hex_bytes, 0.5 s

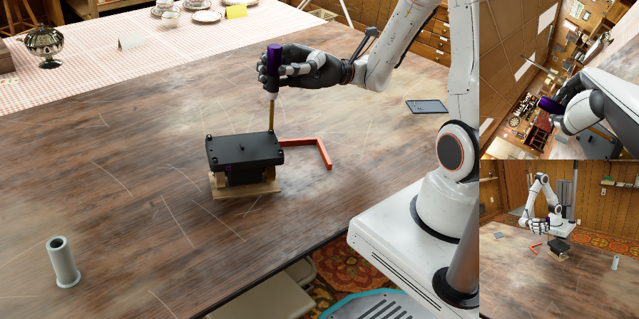R 84 473 992, -63 -17 -76, -77 -3 64, 28, tips 22 44 176, 30 94 177, 6 92 177, -18 90 173, -39 92 155. Camera 766, 0 60 80, 100 0 0

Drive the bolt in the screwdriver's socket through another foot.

800800800800800800E787EF7FF7F6800800800800800800800800800800800800
